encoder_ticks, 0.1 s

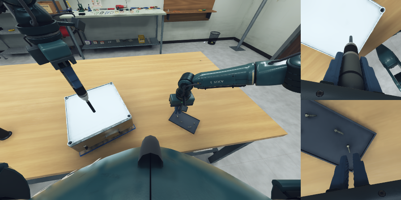R joints 94 31 -121 94 -88 62 -123, 468 -153 39, 0 0 -100, -9 100 0, 10. L joints 126 57 -104 115 -66 97 12, 378 236 320, 0 0 -100, -71 -70 0, 29. Torso joints 364. Base. Head 0 48. Camera 109 0 531, 67 0 -74, 0 -100 0
3121,2402,676,3120,1044,2748,646,10,3478,2691,870,3359,1302,3154,2189,29,364,0,0,2048,2048,2593

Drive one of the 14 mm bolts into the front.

3122,2402,676,3120,1044,2749,646,10,3478,2664,873,3354,1311,3145,2158,15,364,0,0,2048,2048,2592
